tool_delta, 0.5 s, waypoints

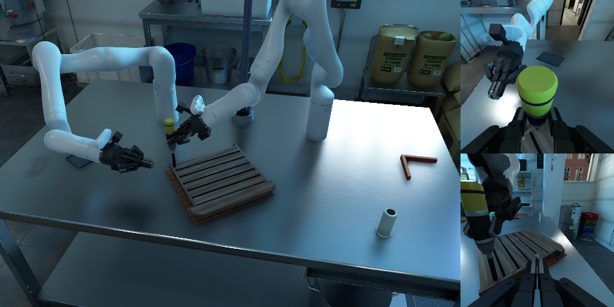R -284 787 965, 97 15 -19, -19 0 -98, 2. L -195 744 1051, -81 58 8, 11 1 99, 31. Camera 914, 0 61 79, 100 0 0

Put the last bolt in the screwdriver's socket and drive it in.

R500500500500500500498 L504500496500500500469
